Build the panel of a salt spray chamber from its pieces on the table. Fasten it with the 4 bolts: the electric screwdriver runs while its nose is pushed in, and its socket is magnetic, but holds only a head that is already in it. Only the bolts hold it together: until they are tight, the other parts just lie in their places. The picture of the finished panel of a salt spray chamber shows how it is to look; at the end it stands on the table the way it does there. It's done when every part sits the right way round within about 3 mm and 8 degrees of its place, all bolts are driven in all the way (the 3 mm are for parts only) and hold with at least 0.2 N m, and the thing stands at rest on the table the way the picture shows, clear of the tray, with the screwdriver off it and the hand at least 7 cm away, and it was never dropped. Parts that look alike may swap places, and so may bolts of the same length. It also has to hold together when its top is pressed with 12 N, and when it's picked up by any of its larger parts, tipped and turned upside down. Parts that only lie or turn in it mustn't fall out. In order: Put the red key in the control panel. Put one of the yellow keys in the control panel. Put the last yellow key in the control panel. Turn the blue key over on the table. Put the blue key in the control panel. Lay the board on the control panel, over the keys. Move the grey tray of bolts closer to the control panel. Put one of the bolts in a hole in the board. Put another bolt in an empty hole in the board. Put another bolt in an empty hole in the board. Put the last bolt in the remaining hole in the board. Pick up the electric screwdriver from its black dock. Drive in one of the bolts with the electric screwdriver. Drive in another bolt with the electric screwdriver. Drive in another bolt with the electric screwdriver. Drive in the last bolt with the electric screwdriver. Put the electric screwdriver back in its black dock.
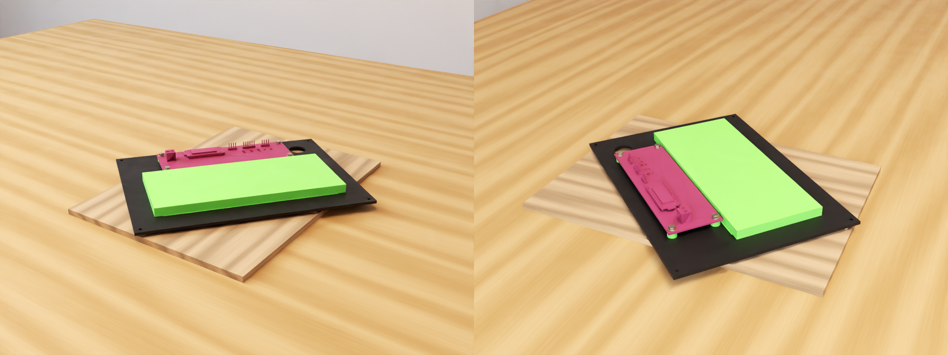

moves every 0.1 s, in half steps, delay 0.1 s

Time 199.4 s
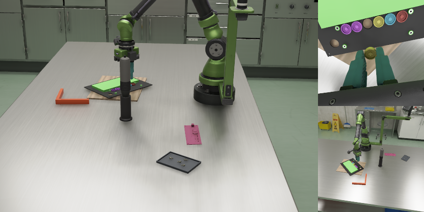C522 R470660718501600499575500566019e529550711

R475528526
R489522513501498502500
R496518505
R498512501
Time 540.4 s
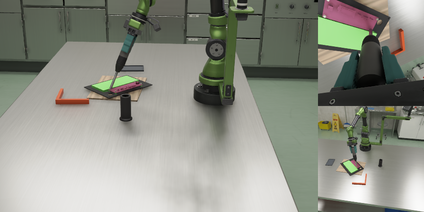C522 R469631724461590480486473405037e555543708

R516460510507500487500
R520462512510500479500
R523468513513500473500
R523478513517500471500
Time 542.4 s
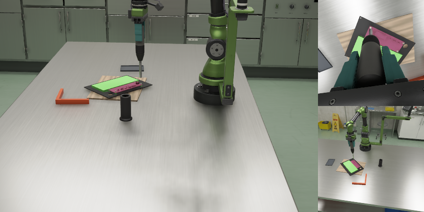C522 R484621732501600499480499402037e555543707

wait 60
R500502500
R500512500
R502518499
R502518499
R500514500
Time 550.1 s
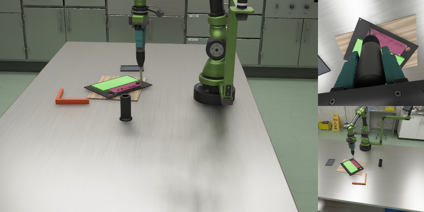C522 R485627732500600499480499402037e554544708

R500498500
hold
R500500500
hold
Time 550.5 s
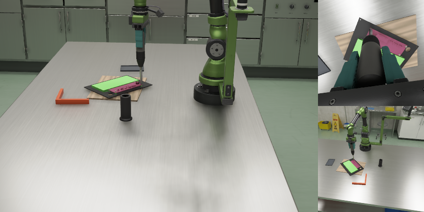C522 R485627732501600499480499402037e554544708

R500500500
R500500500
hold
hold
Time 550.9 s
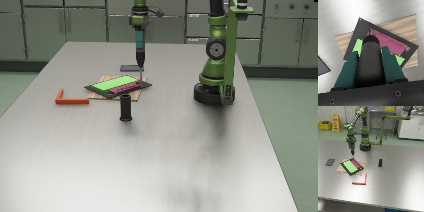C522 R485628732500600499480499402037e554544708

hold
hold
hold
hold
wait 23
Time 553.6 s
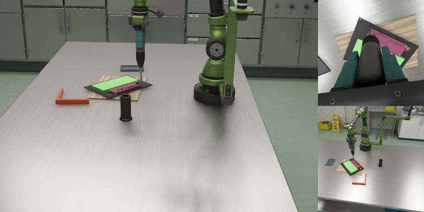C522 R485628732500600499480499402037e554544708

hold
hold
hold
hold
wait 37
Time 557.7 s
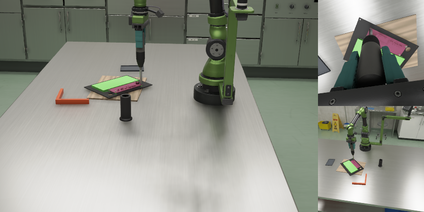C522 R485628732500600499480499402037e554544708

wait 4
R500502500
R500504500
R500506500
R500508500
R500508500
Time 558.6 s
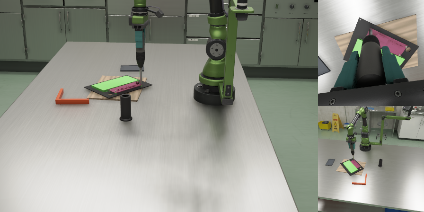C522 R485628732501600499480499402037e553544708

hold
hold
hold
R500506500
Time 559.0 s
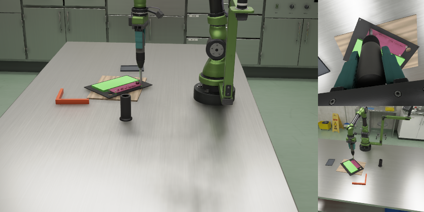C522 R485628732501600499480499402037e553544708

hold
hold
hold
hold
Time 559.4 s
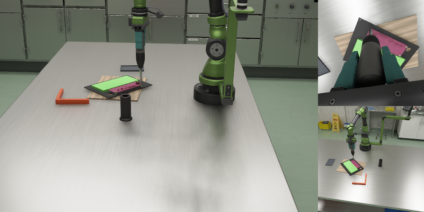C522 R485629732501600499480499402037e553544708

hold
R500506500
hold
hold
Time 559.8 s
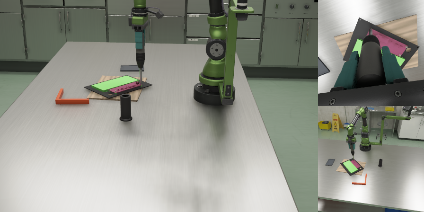C522 R485629732501600499480499402037e553544708

hold
hold
hold
hold
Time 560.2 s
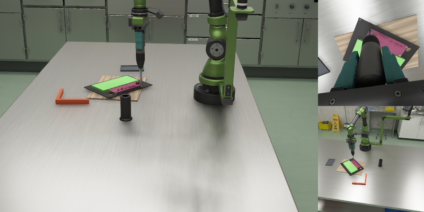C522 R485629732501600499480499402037e553544708

R500506500
hold
hold
hold
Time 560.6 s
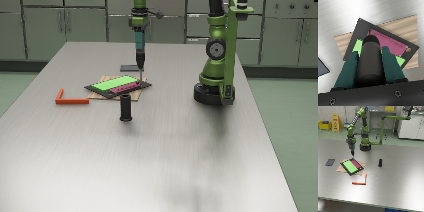C522 R485629732501600499480499402037e553544708

hold
hold
hold
hold
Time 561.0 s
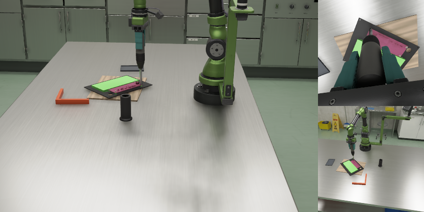C522 R485629732501600499480499402037e553544708

hold
hold
hold
hold
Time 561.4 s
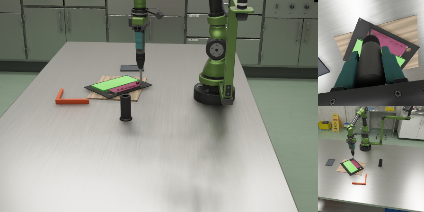C522 R485629732501600499480499402037e553544708

hold
hold
hold
hold
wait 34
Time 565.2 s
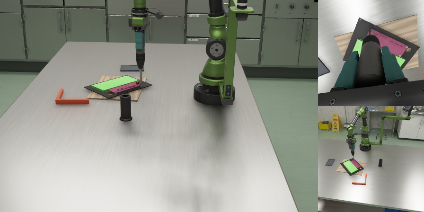C522 R485629732501600499480499402037e553544708

hold
hold
hold
hold
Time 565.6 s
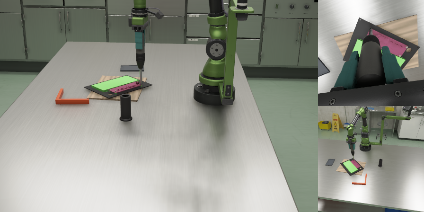C522 R485629732501600499480499402037e553544708

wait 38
R501504497
R499500494504500498500
R495496487509500495500
R491500478515500494500
